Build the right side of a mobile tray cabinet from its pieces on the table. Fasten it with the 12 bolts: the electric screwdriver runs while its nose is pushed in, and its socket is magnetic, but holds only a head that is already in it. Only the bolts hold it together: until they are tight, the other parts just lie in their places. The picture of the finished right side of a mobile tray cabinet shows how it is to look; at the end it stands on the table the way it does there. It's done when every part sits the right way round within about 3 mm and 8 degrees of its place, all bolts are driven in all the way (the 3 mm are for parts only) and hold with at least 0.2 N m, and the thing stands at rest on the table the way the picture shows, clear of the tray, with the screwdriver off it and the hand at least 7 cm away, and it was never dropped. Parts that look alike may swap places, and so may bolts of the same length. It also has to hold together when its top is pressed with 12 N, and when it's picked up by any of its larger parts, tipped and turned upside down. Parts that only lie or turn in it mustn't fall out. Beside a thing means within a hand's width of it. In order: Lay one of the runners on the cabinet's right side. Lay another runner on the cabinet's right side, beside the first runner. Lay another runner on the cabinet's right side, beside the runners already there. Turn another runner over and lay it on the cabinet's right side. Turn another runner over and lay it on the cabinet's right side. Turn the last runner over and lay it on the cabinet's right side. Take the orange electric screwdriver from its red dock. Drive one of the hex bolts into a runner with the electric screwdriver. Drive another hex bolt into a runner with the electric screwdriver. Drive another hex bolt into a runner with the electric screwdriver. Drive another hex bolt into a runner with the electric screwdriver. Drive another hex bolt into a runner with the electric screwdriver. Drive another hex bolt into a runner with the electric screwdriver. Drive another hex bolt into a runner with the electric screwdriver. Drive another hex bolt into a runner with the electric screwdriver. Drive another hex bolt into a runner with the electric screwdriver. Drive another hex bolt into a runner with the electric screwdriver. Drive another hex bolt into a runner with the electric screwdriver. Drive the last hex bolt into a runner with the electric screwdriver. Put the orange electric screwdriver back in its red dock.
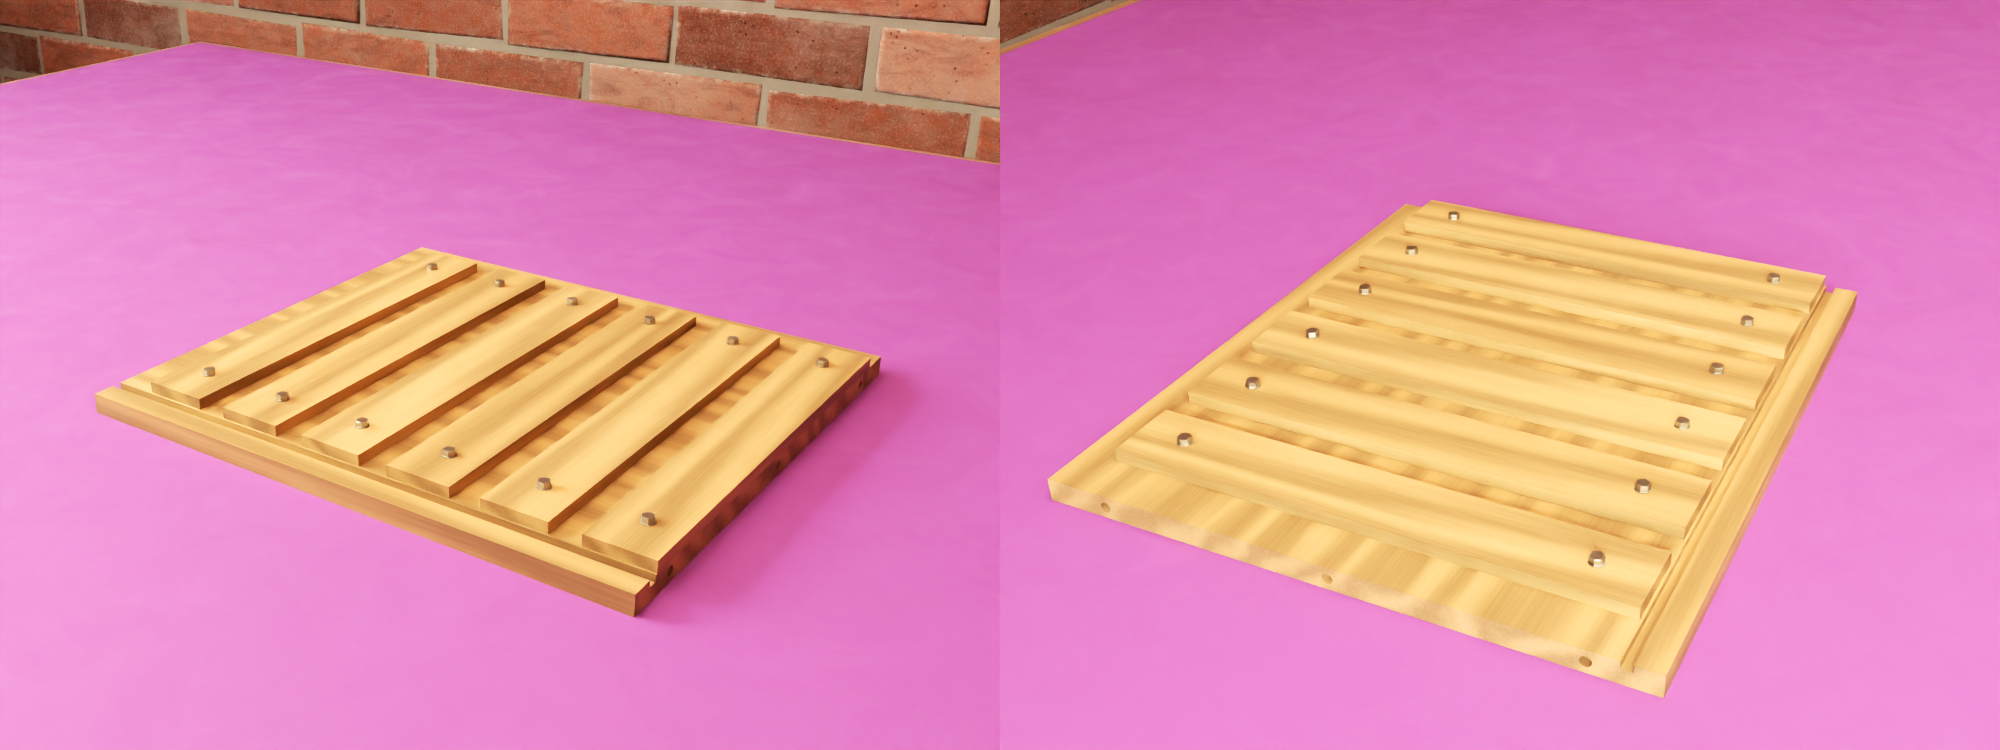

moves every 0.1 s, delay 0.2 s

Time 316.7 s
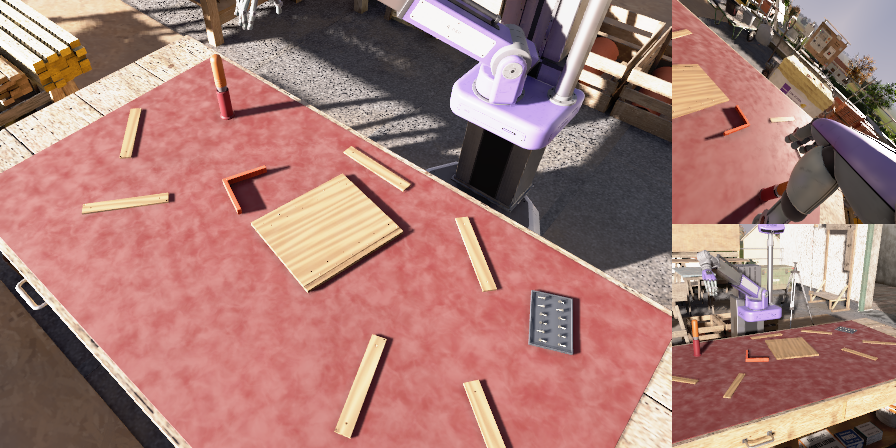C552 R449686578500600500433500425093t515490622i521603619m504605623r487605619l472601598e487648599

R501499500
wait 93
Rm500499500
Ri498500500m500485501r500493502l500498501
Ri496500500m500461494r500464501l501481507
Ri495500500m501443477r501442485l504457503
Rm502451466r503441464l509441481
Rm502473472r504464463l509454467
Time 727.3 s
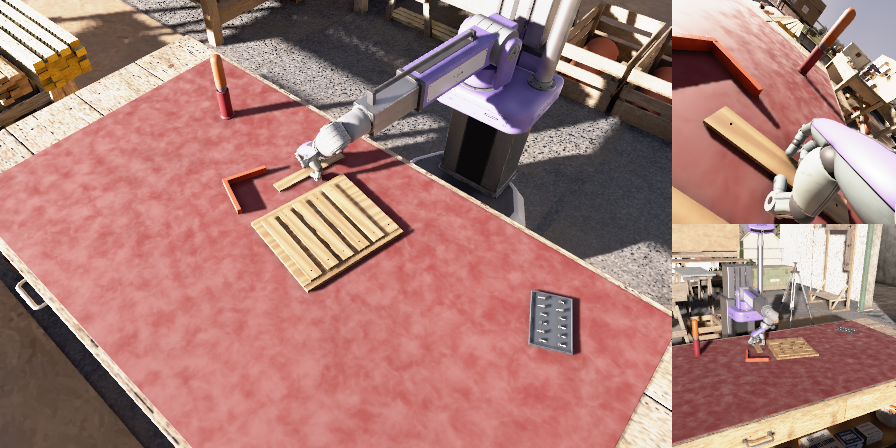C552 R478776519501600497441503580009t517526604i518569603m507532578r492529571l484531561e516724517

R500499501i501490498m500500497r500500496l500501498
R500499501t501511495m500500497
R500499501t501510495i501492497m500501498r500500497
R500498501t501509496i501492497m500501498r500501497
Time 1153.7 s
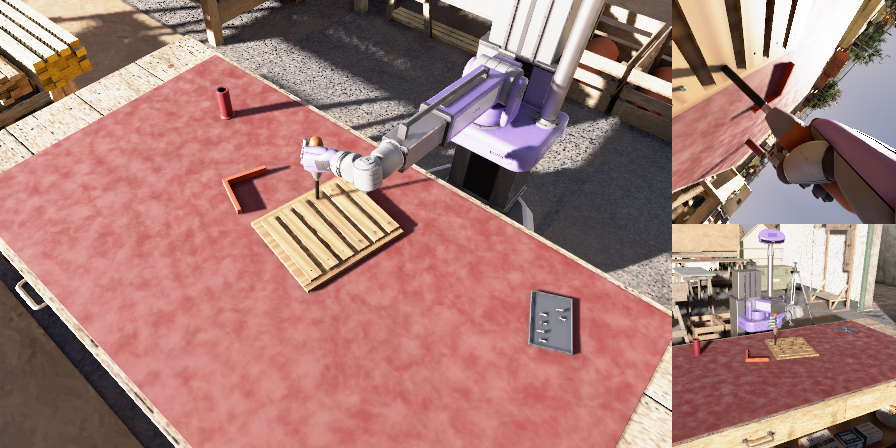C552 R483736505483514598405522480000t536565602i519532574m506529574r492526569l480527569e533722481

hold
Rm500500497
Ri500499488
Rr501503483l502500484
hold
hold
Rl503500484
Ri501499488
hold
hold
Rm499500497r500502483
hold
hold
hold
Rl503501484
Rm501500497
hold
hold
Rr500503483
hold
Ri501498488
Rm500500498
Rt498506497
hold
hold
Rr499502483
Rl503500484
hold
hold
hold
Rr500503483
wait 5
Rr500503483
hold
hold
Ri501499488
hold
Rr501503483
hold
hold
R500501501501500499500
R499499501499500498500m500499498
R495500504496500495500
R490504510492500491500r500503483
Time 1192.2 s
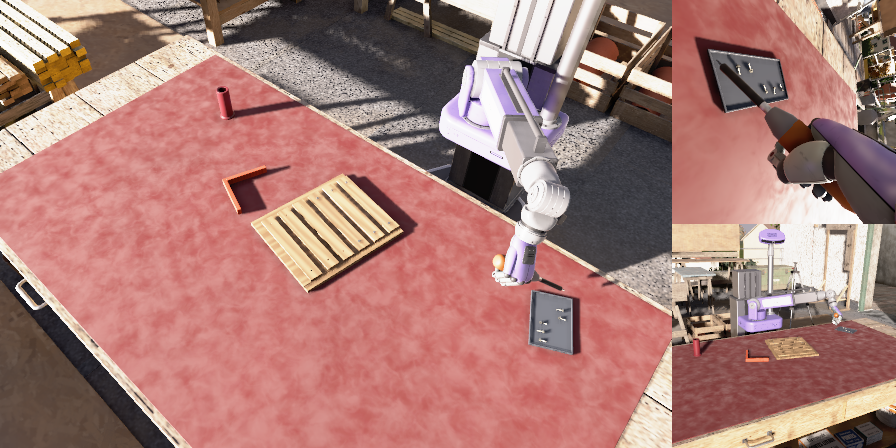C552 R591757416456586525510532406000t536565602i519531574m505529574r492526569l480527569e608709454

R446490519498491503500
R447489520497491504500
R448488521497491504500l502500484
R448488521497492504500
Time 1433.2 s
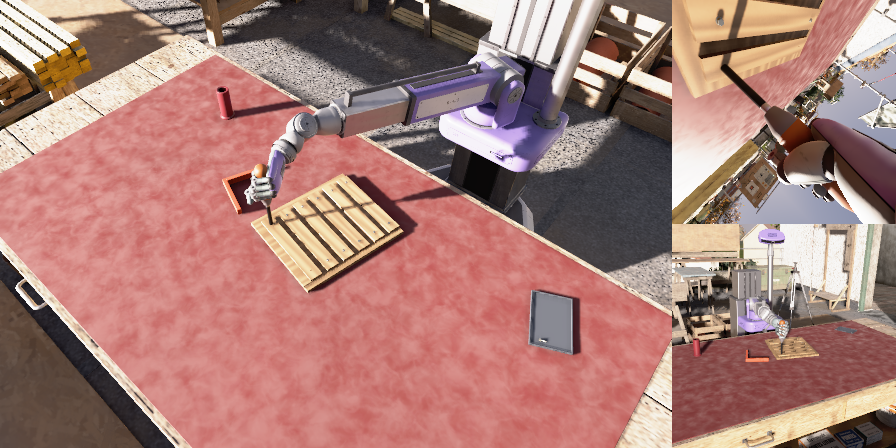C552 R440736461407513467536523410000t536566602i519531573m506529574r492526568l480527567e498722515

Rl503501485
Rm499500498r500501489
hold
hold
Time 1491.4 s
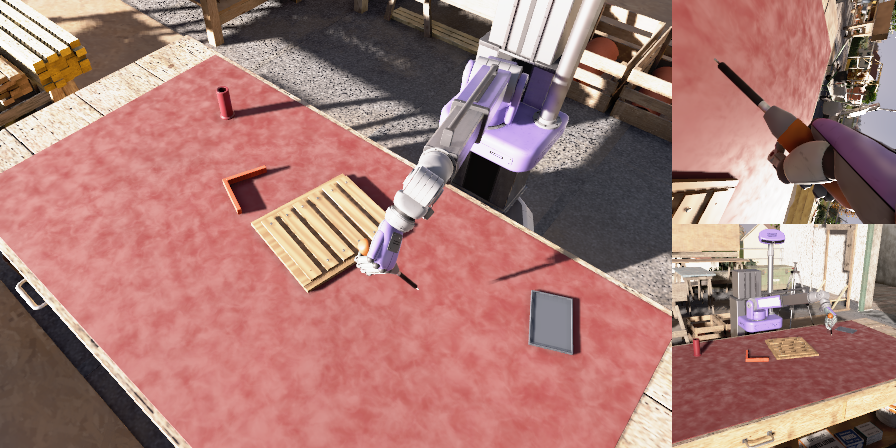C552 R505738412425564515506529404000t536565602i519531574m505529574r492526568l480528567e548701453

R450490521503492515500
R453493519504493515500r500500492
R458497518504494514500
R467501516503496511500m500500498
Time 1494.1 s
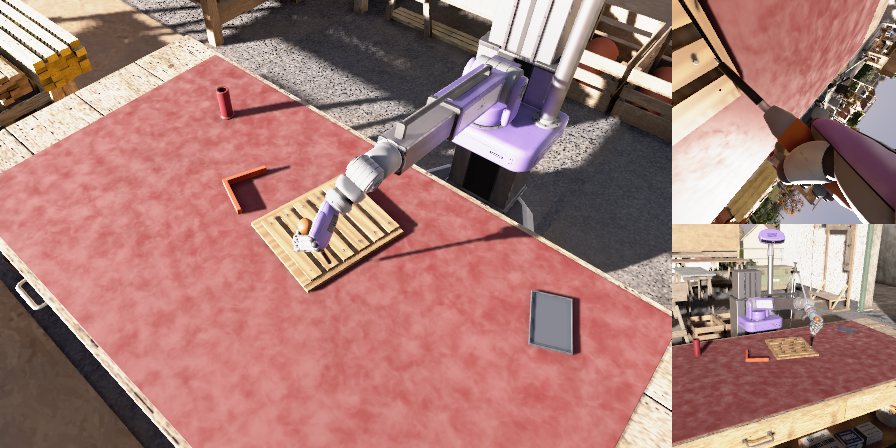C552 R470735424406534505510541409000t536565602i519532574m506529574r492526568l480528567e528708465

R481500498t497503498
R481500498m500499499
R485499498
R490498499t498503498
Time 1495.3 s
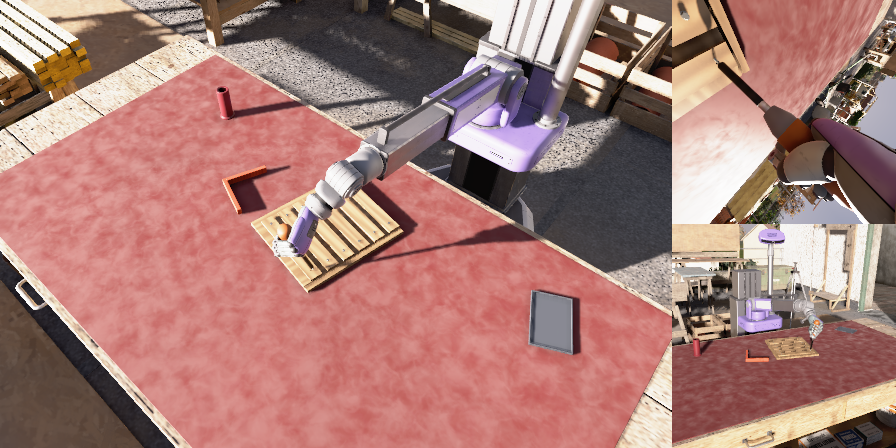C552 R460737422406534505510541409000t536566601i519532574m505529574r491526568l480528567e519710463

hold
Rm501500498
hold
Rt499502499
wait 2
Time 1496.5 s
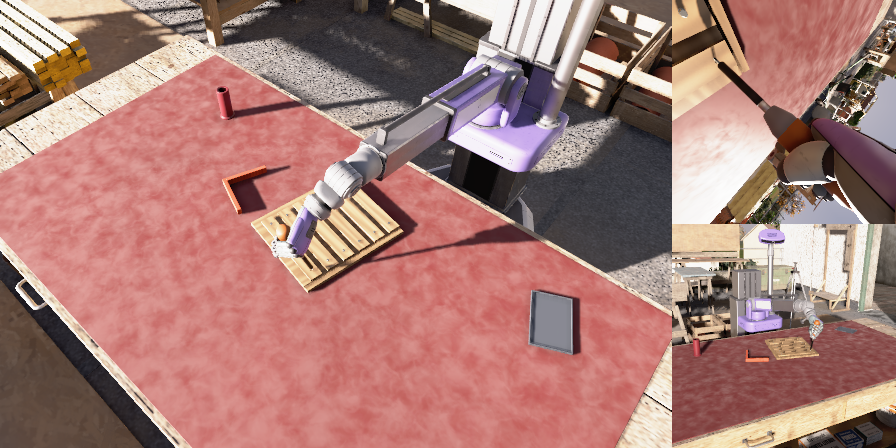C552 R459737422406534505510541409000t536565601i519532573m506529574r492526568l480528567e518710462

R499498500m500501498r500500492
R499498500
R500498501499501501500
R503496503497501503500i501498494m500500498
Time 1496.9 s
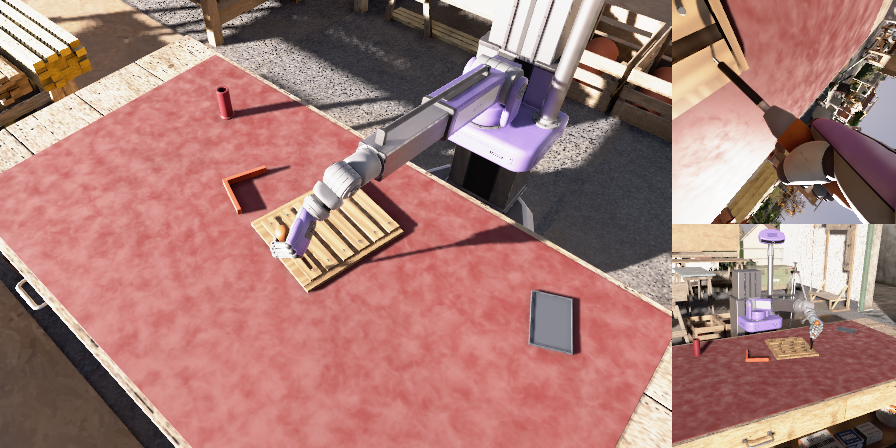C552 R459737421406534505510541409000t536565601i519532573m506529574r492526568l480528567e517709462

R507494507495500505500
R511492511492500508500
R515492513491500511500
R517492514490500512500r499500492
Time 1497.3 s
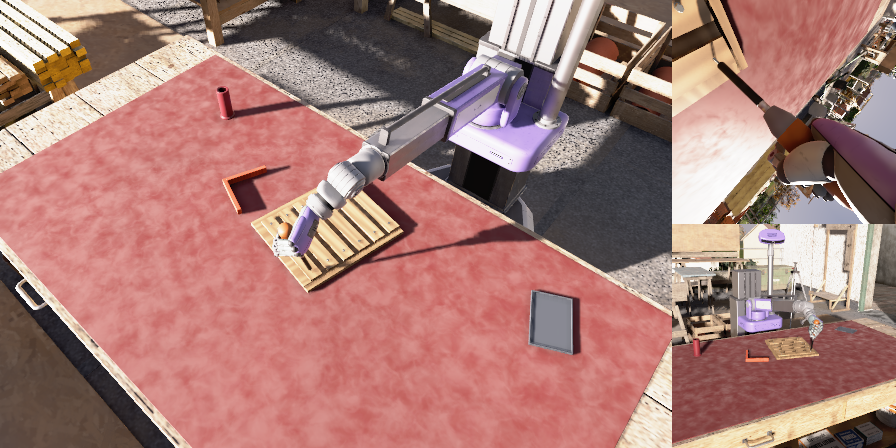C552 R460736423405530504508537407000t536565601i519531574m506529574r492526568l480528567e520711464

R516494514490500511500t498503499m500499498
R512496512492500508500i501499493
R509499508495500505500
R505500504
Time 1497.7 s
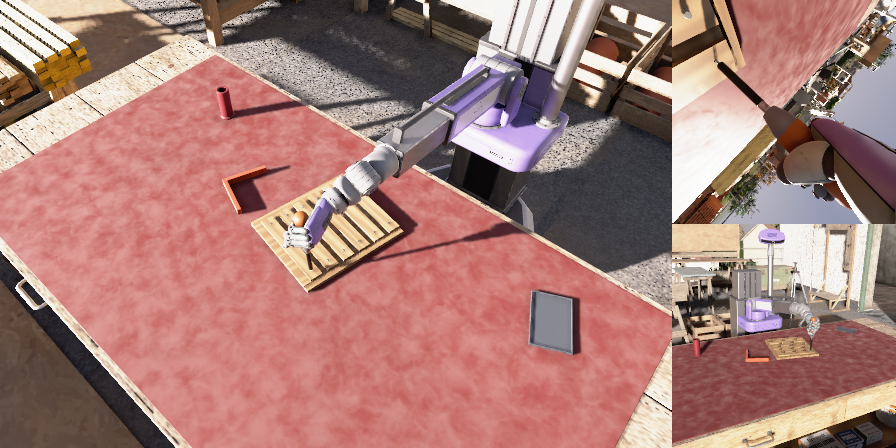C552 R466733428401515501503525403000t536565602i519531574m506529574r491526568l480528567e529717472

R503501502
R502500501500500500500
R502500500r500501492
Rt498504498
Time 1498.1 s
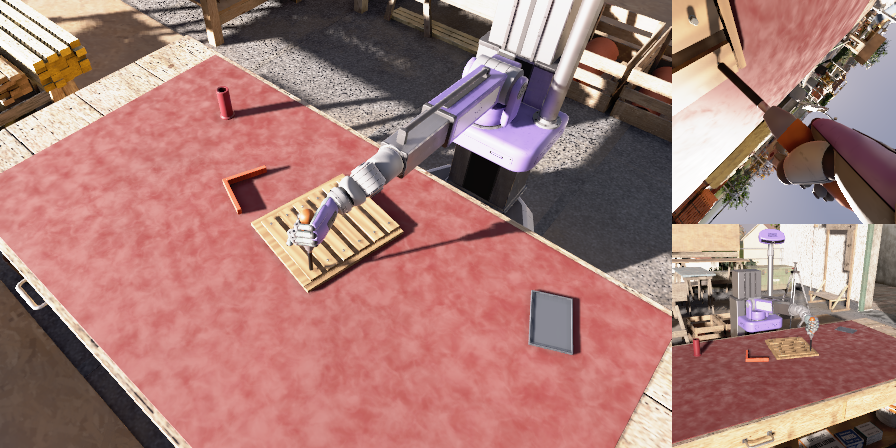C552 R468733429401511500502523403000t536565602i519531574m506529574r491526568l480527567e532721475

Ri501500493
R499499502r501500492
R498499504
hold
R500498503
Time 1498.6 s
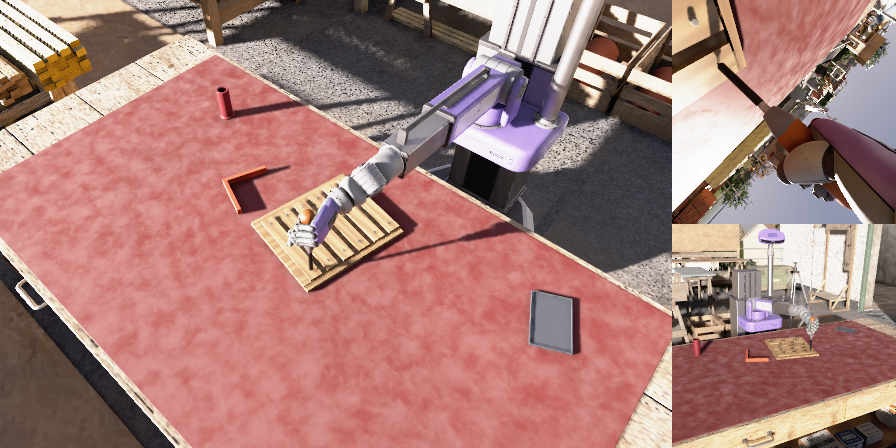C552 R468733429401511500502523403000t536565602i519531574m506529574r492526568l480527567e532721475

R502498501
R504498500
hold
Rm500500499
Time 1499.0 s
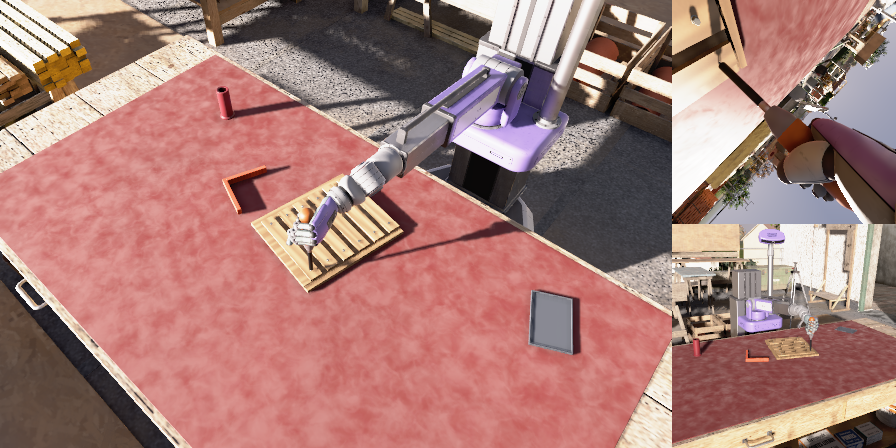C552 R468733429401511500502522403000t536566602i519532573m506529574r492526568l480527567e532721475

R500499500r500500493
R498499499
hold
hold
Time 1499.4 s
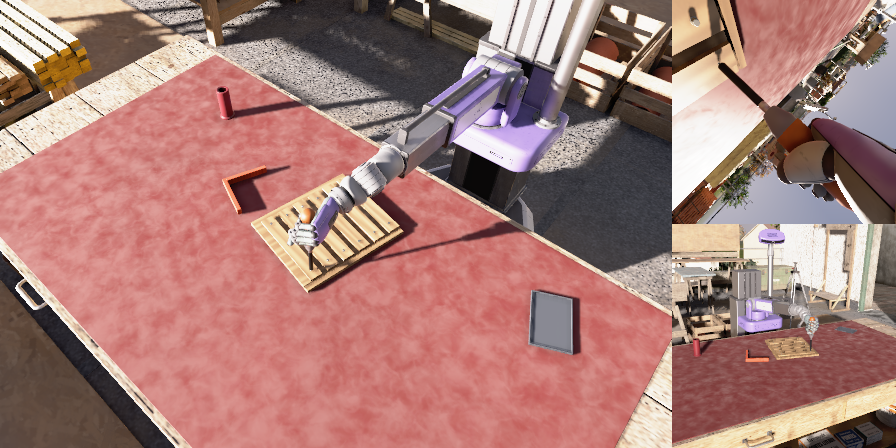C552 R468733429401510500502523403000t536565602i519532574m506529574r492526568l480527567e532721475

R500498502m500500498
R501498502r499500492
hold
hold
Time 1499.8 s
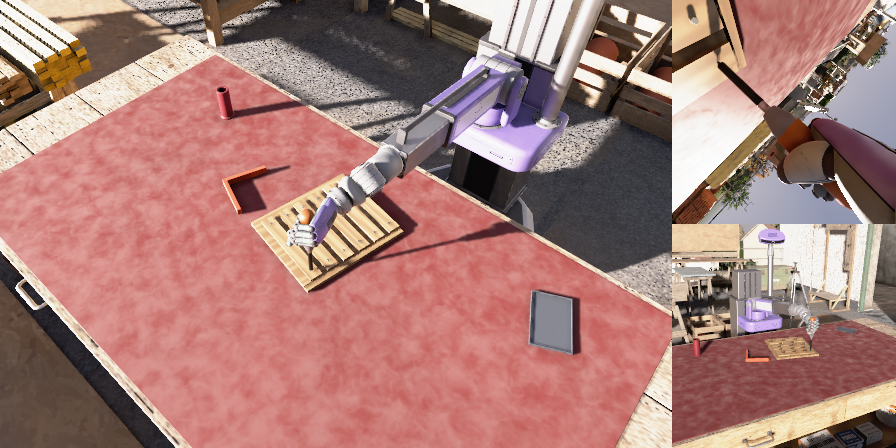C552 R468733429401511500502523403000t536565602i519532573m506529574r492526568l480527567e532721475

hold
Rt498503498
Ri501499494
Rr500501493l503501485
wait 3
R501499501t498502499
R501500501r500500492
hold
R500500501l502500485
hold
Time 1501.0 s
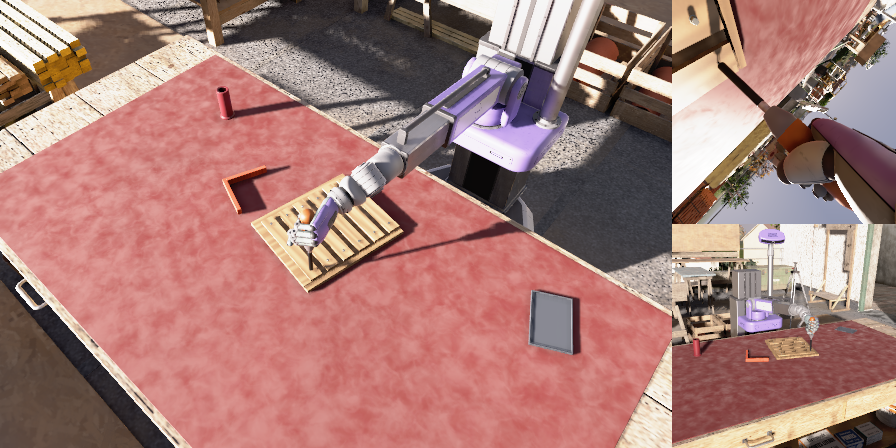C552 R468733429401511500502523403000t536565602i519532574m505529574r491526568l480528567e532721475

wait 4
Rr501500492
hold
Ri501499493
Rm500499498
hold
hold
R500501501
R500502501t498503499m500500498
R500502501
R500502501r500500493l503501485
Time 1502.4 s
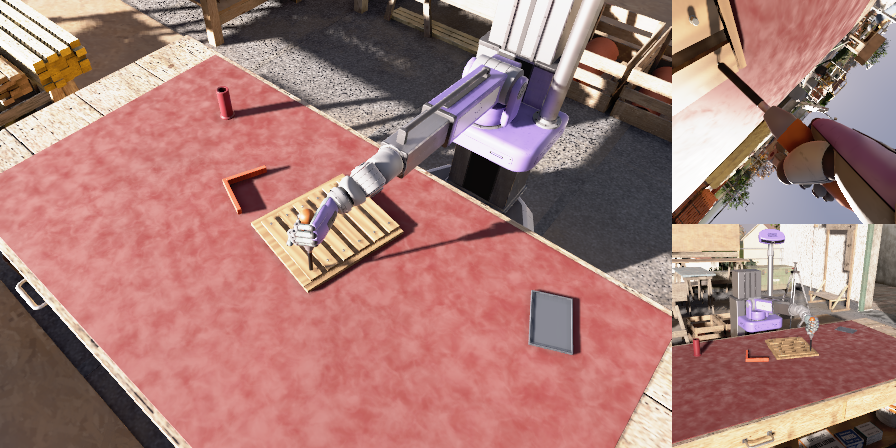C552 R468734429401511500502523403000t536565602i519531574m505528574r492526568l480527567e532721475

hold
R500502501
hold
hold
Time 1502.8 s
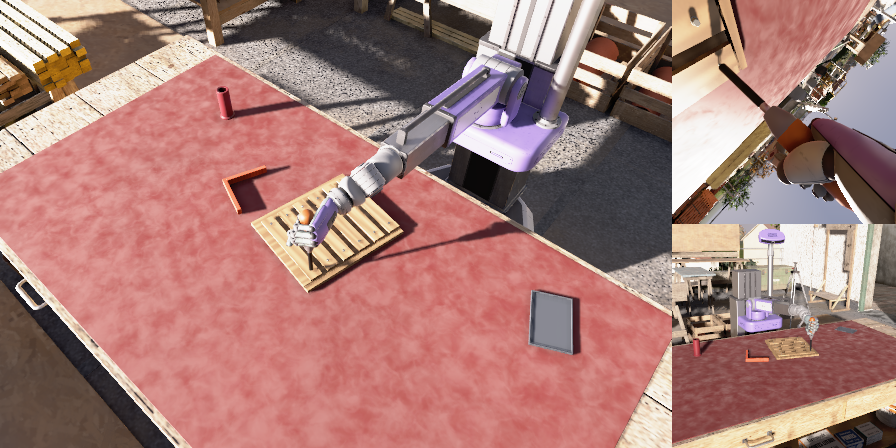C552 R468734429401512500503523403000t536565602i519531574m505529574r492526568l480528567e532721475

hold
hold
Rr500500492l502500485
hold
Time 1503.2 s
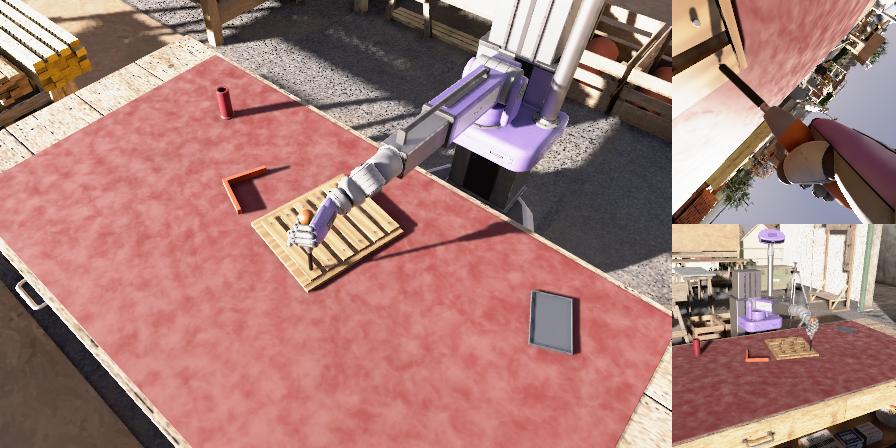C552 R468734429401512500503523403000t536565602i519531574m505529574r492526568l480528567e531721475

R500502501t498504498
hold
hold
hold
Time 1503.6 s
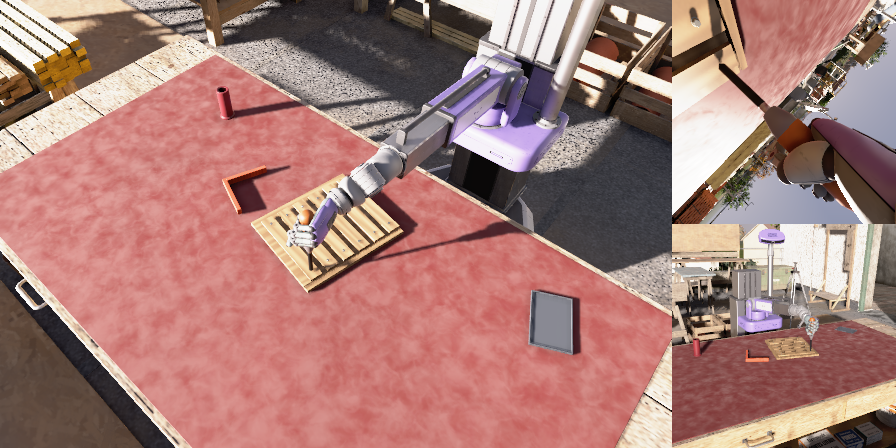C552 R468734429401512500503523403000t536565602i519531574m505529574r492526568l480527567e531721475

hold
hold
hold
Rl503501485
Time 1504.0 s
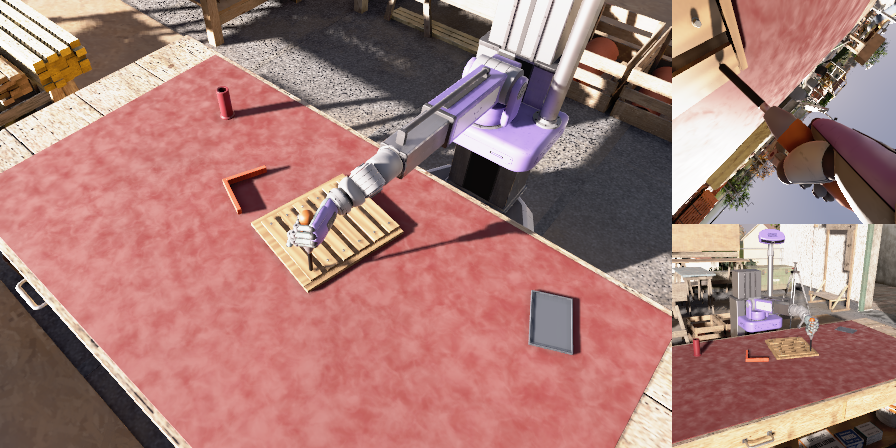C552 R468734429401512500503523403000t536565602i519531574m505529574r492526568l480527567e531721475

hold
hold
hold
R500502501m501501498
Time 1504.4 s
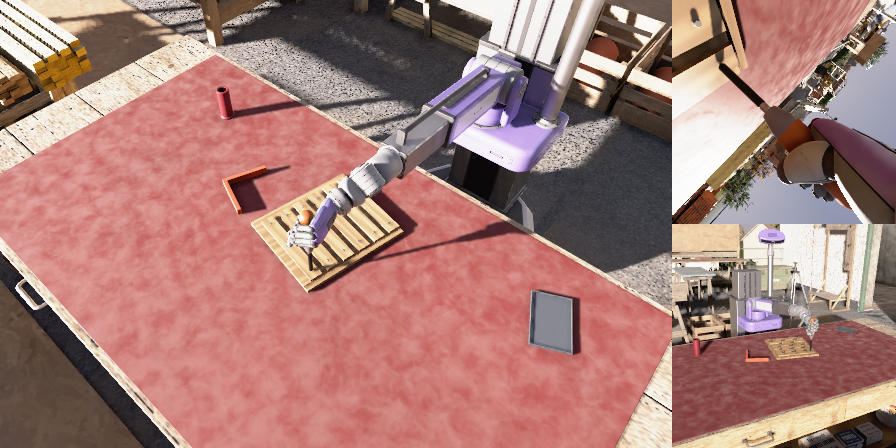C552 R468734429401512500503523403000t536565602i519531574m505529574r492526568l480528567e531721475

hold
hold
Rm500500498
R500502501
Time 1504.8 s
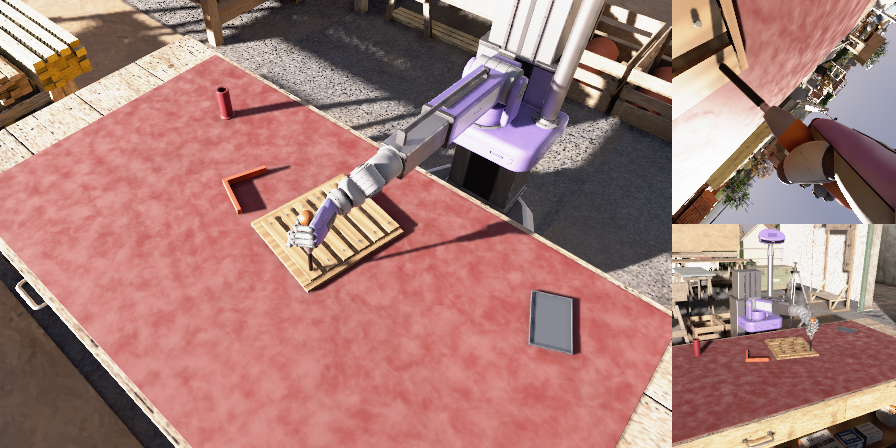C552 R468735429401512500503523403000t536565602i519531574m506529574r492526568l480528567e531722475

hold
Rt498503497
hold
Rm500499498
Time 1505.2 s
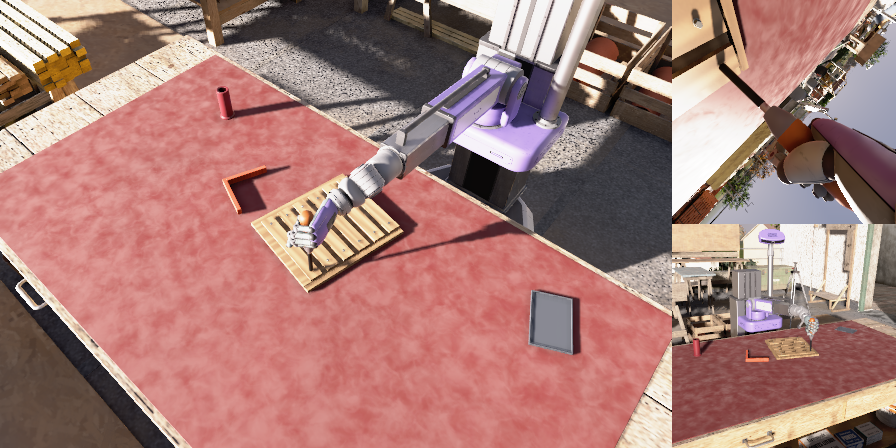C552 R468735429401512500503523403000t536565602i519531574m506529574r492526568l480528567e531722475

R501502501l502501486
hold
Rt499503499
Rt499503500
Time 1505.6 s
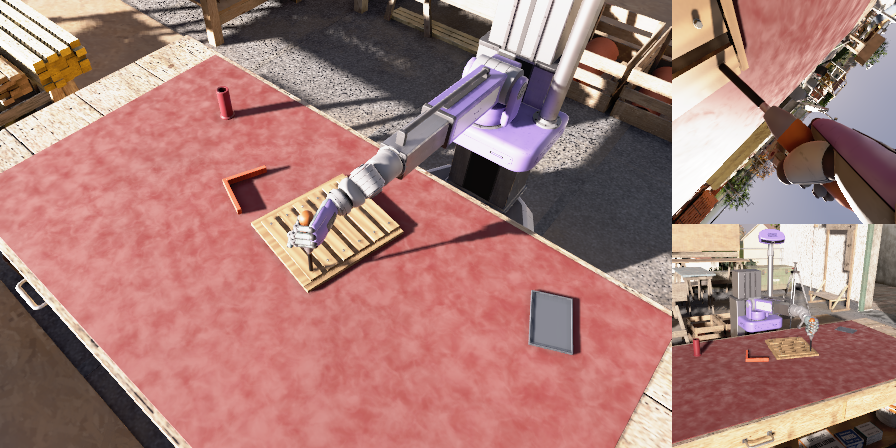C552 R468735429401512500503523403000t536566600i519531574m506529574r492526568l480528567e531722475

R500502501
Rt498503499
hold
Rm499500498
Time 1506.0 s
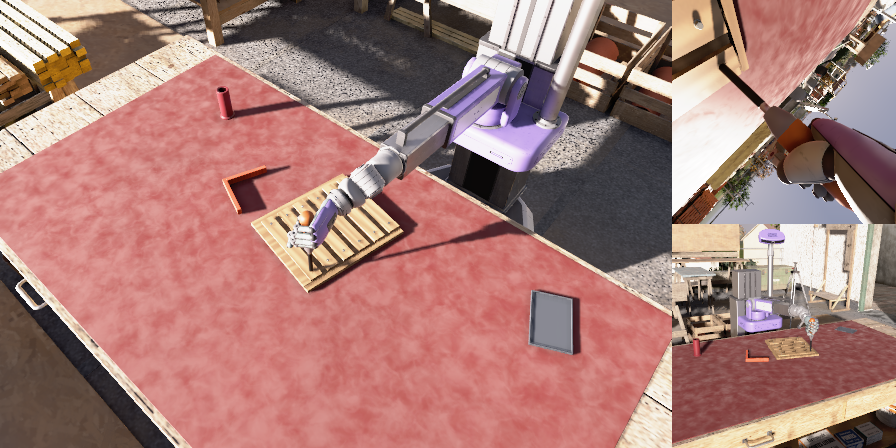C552 R468735429401512500503523403000t536565602i519531574m506529574r492526568l480528567e532722475

hold
R500502502
R500502502l502500485
hold
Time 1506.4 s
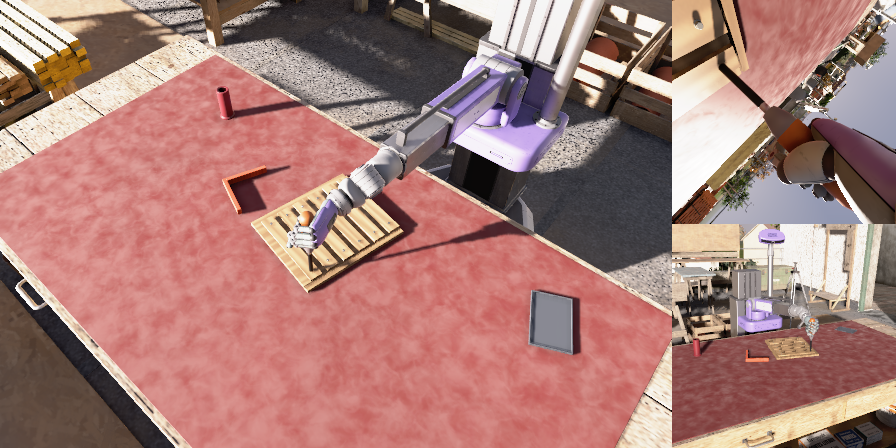C552 R468735429401512500503523403000t536565602i519532574m505529574r492526569l480528568e531722475

Ri500498493m501499497
hold
hold
Ri501499493
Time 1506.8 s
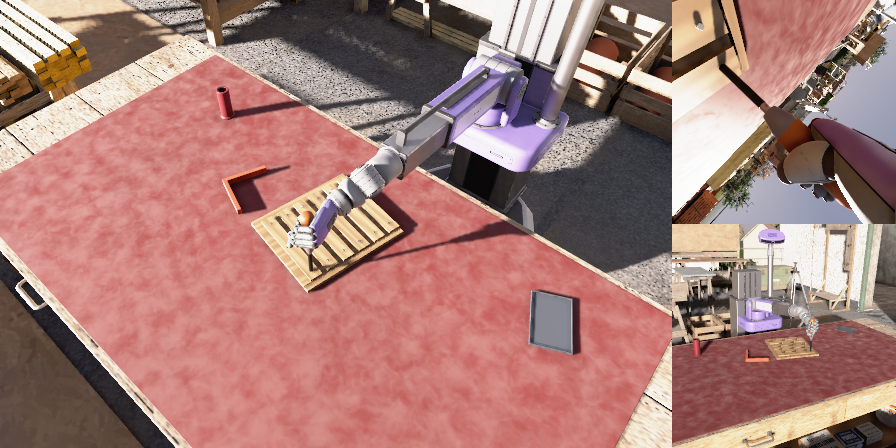C552 R468735429401512500503522403000t536565602i519531574m505529574r492526568l480527567e531722475

hold
Rl503501485
hold
Rt498504497m500500498
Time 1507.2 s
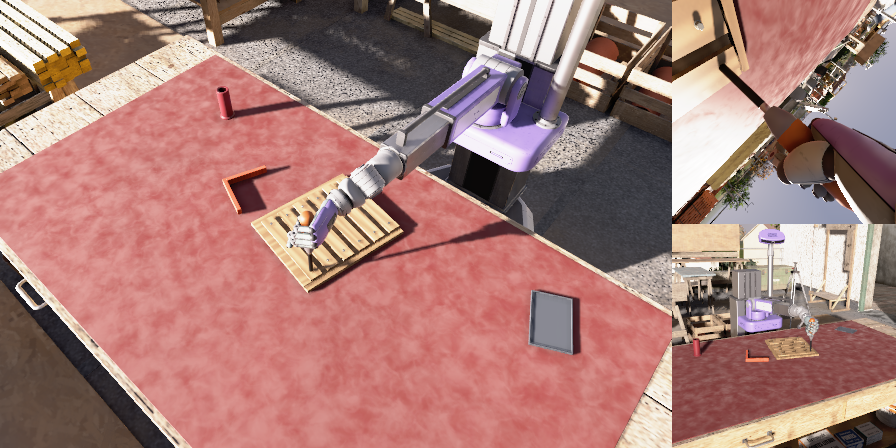C552 R468735429401512500503522403000t536565602i519531574m506529574r492526568l480527567e531722475

hold
hold
hold
hold
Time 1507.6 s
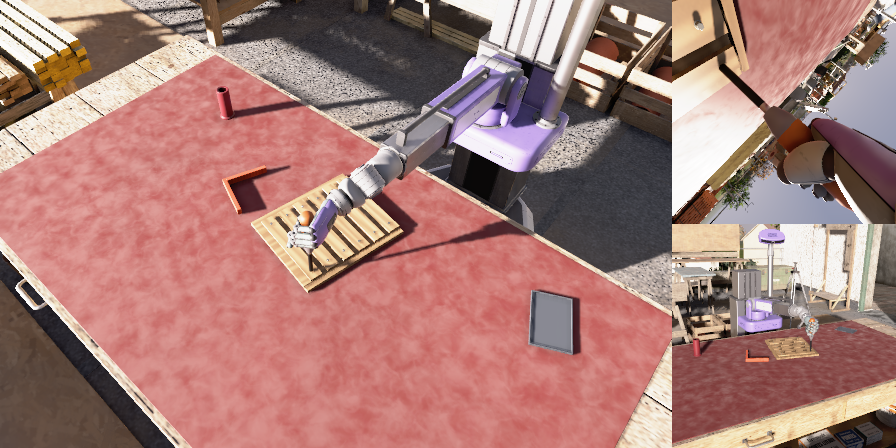C552 R468735429401512500503522403000t536566601i519531574m505529574r492526568l480528567e531722475

hold
Rt498503499
hold
hold
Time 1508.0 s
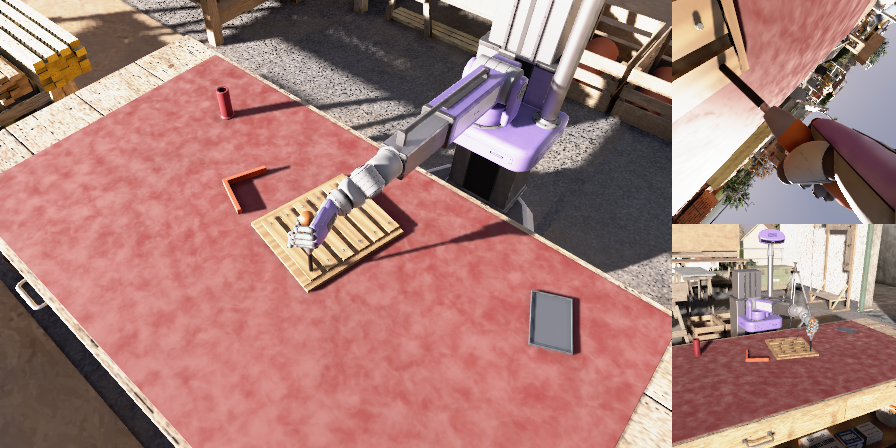C552 R468735429401512500503522403000t536566601i519531574m505529574r492526568l480528567e531722475

Rm500500497
hold
Ri502500493l502500484
hold
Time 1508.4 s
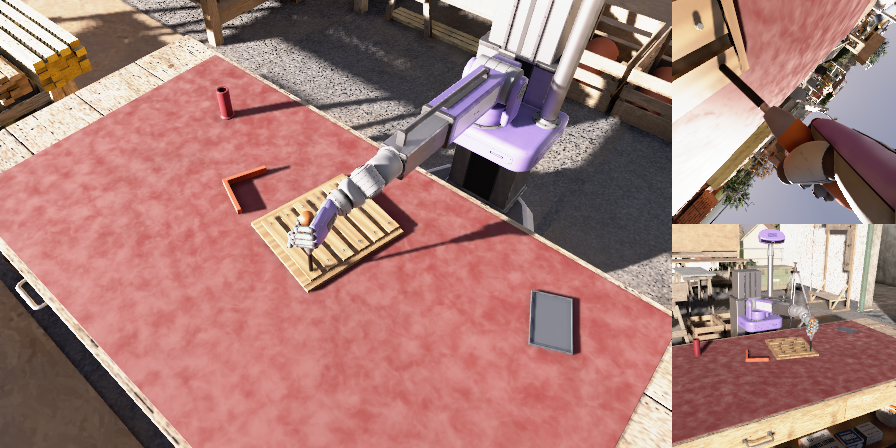C552 R468735429401512500503522403000t536565602i519531574m505529574r492526568l480528567e531722475

hold
hold
hold
hold
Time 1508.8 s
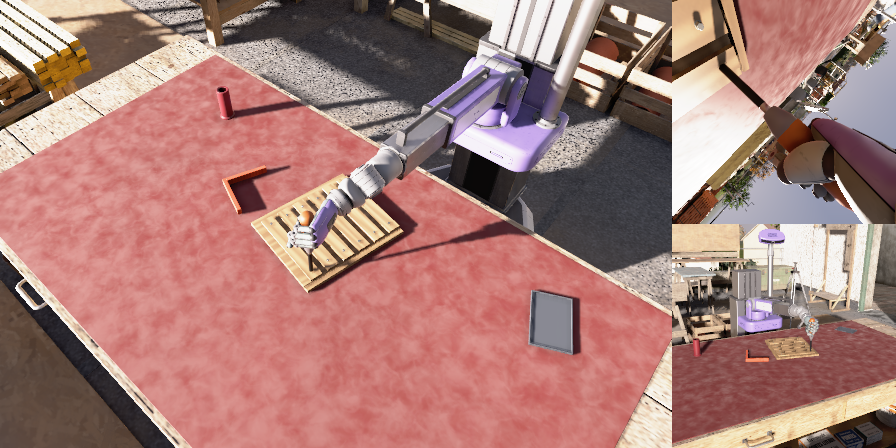C552 R468735429401512500503522403000t536565602i519532574m505529574r492526568l480527567e531722475

Rl503501484
Ri501499492
hold
Rm501500498
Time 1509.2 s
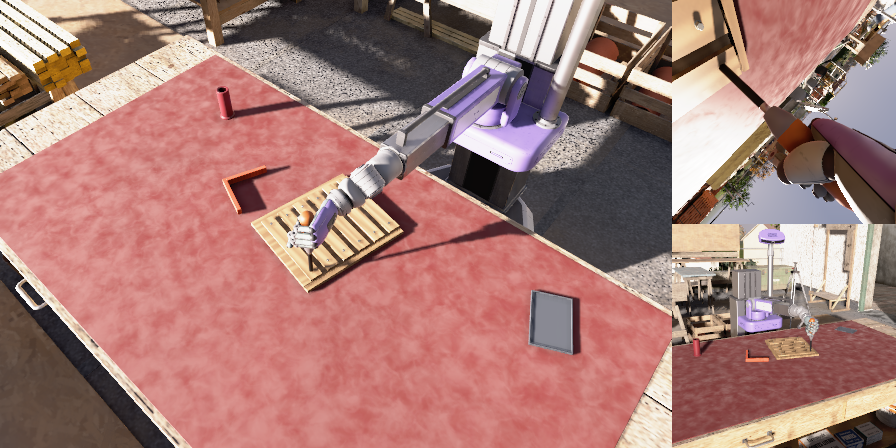C552 R468735429401512500503522403000t536565602i519532574m505529574r492526568l480527567e531722475

hold
hold
hold
hold
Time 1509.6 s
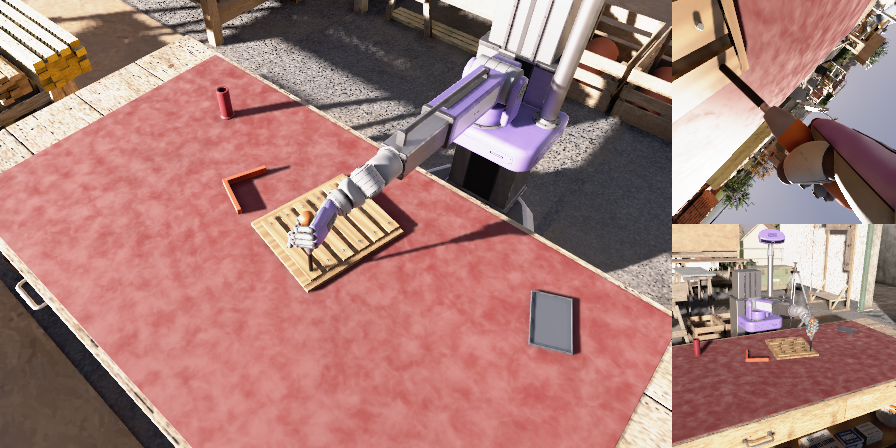C552 R468735429401512500503522403000t536565602i519531574m506529574r492526568l480528567e531722475

hold
Rm500500497
hold
hold
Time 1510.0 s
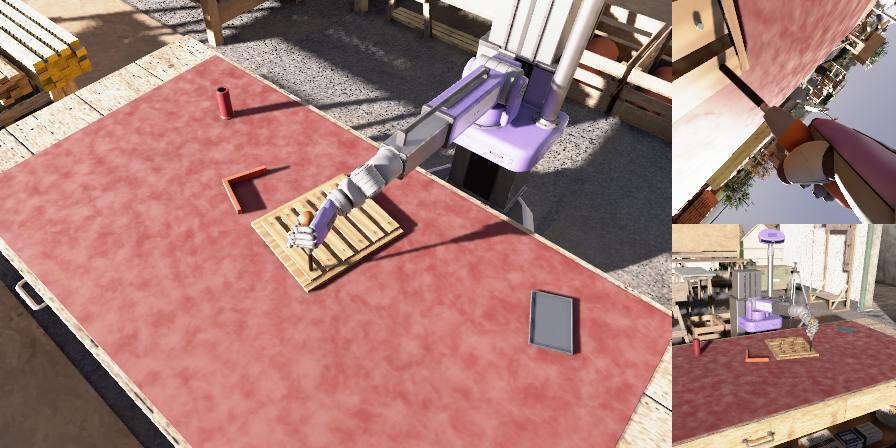C552 R468735429401512500503522403000t536565602i519531574m506529574r492526568l480528567e531722475

Rt499503498
hold
Rm499500498
Ri500499492
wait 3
Rm501499497
hold
hold
R501501501
R504499499502500502500i501499493
R508497495504500504500
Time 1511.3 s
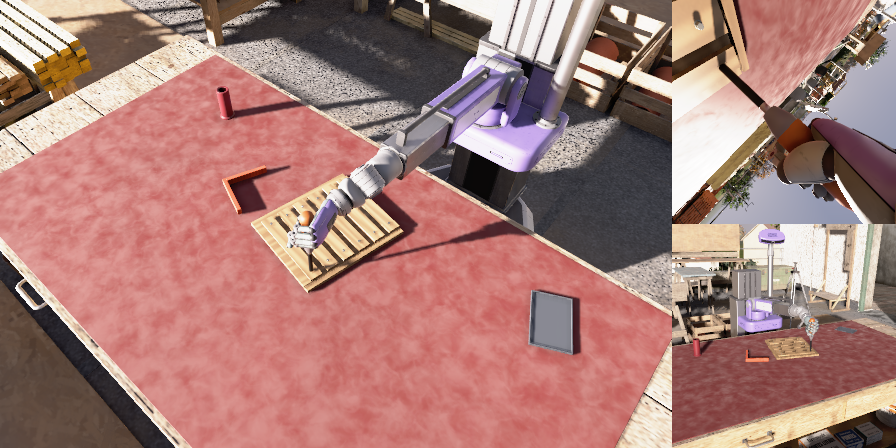C552 R468735429401512500503522403000t536565601i519531573m506529574r492526568l480528567e531722475

R513496489508500508500t498503499l502500485
R517497485511500511500
R519498484513500513500
R520500483514501513500
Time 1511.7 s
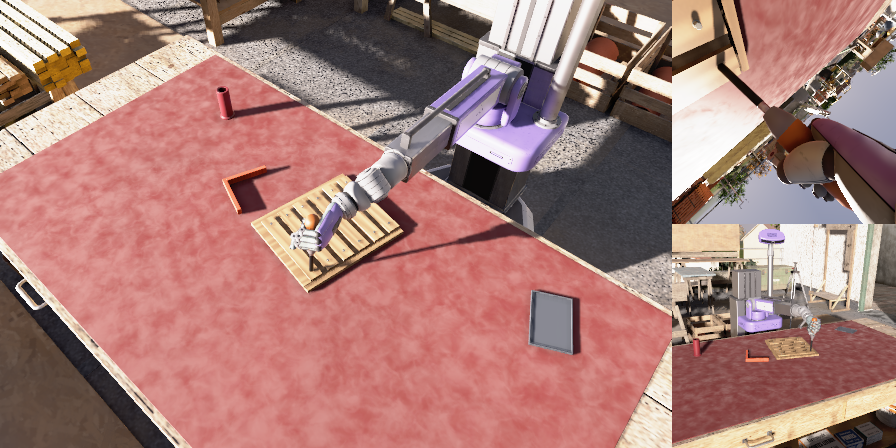C552 R472733425400502500500532405000t536565602i519531574m506529574r492526568l480527567e536723471

R519501483513501513500t498503498
R518501485512500512500m500500498
R514500489509500509500
R510497493506500506500l503501485
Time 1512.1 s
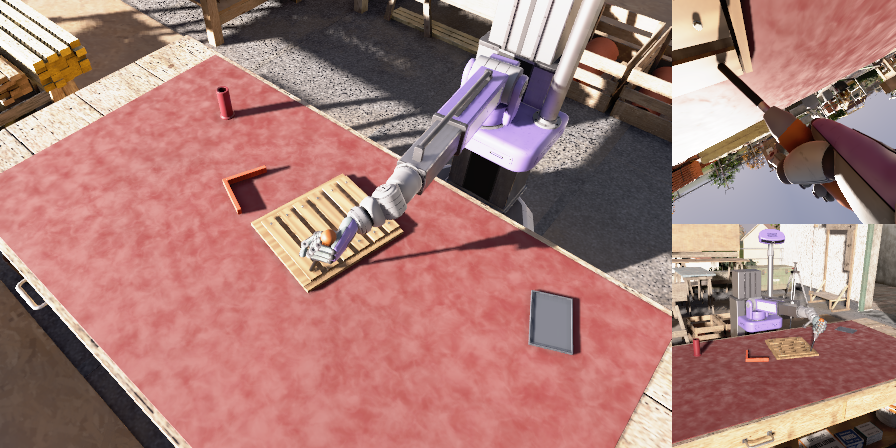C552 R478733419401485500493546411000t536565602i519531574m506529574r492526568l480527567e542726465

R507494496504500503500m500500497
R503490499502501501500
R498488504
R493487511499503499500
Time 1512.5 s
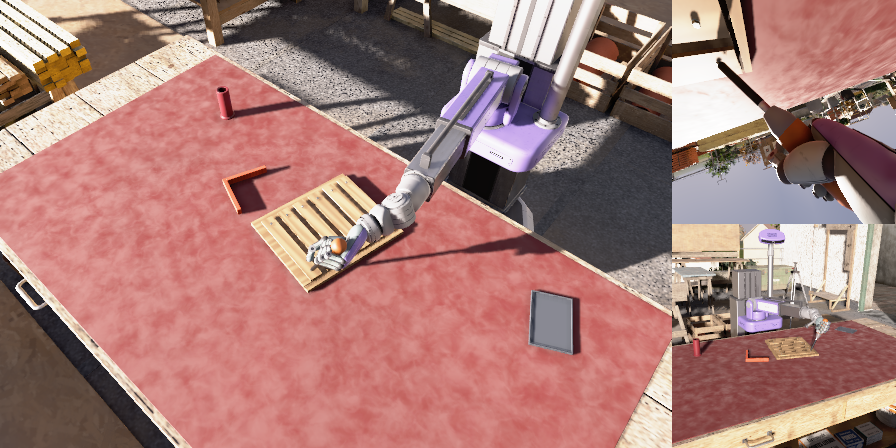C552 R482732416403477498489552415000t536565602i519531574m506529574r492526568l480528567e546728461

R486485523498506498500i501500492
R481482534498509498500
R477481541497511497500
R475482544497513497500
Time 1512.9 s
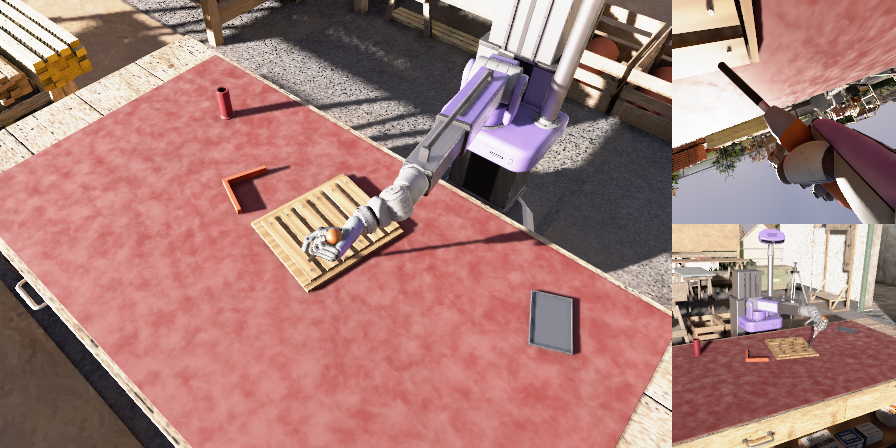C552 R478727422403478504485551415000t536565602i519532573m506529574r492526568l480528567e545724462

R475483546496513497500
R475484549496514498500
R478486548496513498500
R479486547496513498500
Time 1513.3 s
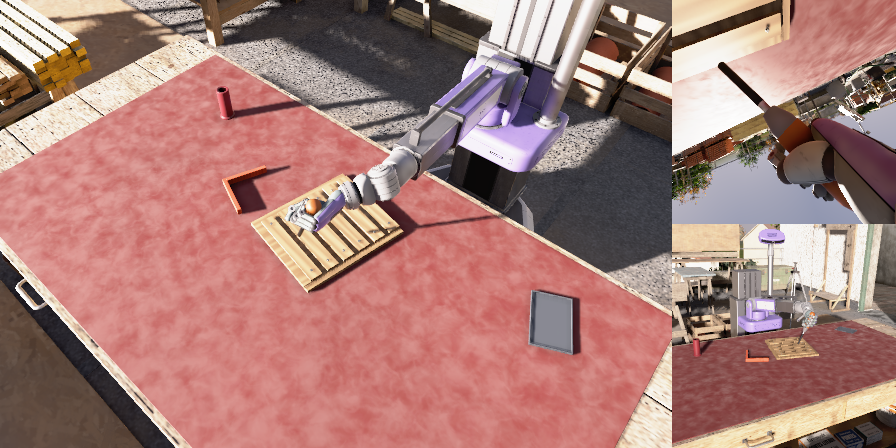C552 R467720442404482523471548417000t536565602i519532573m506529574r492526568l480528567e537716472

R479487549496514498500
R478487551495514498500
R478486552495514498500i501499493
R479486552495513498500
